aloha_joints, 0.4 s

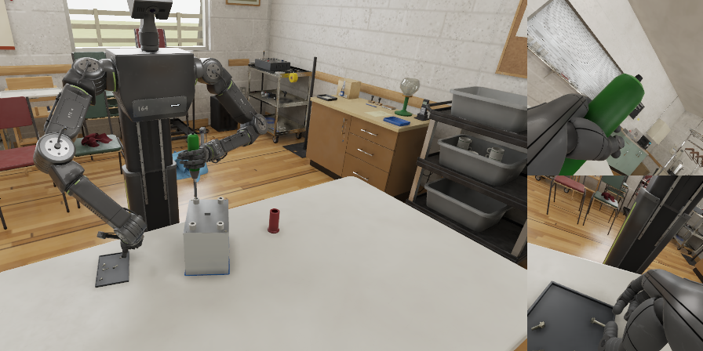R joints 54 34 -105 70 -79 75 63, 336 -222 23, -10 -22 -97, -90 43 0, 4, tips 15 27 90, 15 51 92, 5 37 62, -8 34 56, -18 32 50. L joints 8 43 -58 127 84 19 26, 361 -21 355, 7 -99 10, -97 -9 -23, 0, tips 14 -45 102, 17 -65 105, 4 -39 105, -10 -50 102, -23 -51 91. Torso joints 856. Base. Camera 1340 -369 791, -74 51 -44, 54 84 5
[0.145, 0.753, -1.016, 2.215, 1.465, 0.337, 0.447, 0.00, 0.014, -0.045, 0.102, 0.017, -0.065, 0.105, 0.004, -0.039, 0.105, -0.010, -0.050, 0.102, -0.023, -0.051, 0.091, 0.949, 0.589, -1.839, 1.228, -1.373, 1.316, 1.098, 0.05, 0.015, 0.027, 0.090, 0.015, 0.051, 0.092, 0.005, 0.037, 0.062, -0.008, 0.034, 0.056, -0.018, 0.032, 0.050, 0.856, 0.000, 0.000, 0.000]

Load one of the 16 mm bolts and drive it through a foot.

[0.151, 0.754, -1.027, 2.203, 1.438, 0.345, 0.474, 0.00, 0.013, -0.071, 0.087, 0.017, -0.057, 0.105, 0.005, -0.026, 0.098, -0.010, -0.050, 0.102, -0.023, -0.050, 0.091, 0.948, 0.587, -1.839, 1.224, -1.372, 1.317, 1.096, 0.05, 0.015, 0.027, 0.090, 0.015, 0.051, 0.092, 0.005, 0.037, 0.062, -0.008, 0.034, 0.056, -0.017, 0.032, 0.050, 0.856, 0.000, 0.000, 0.000]
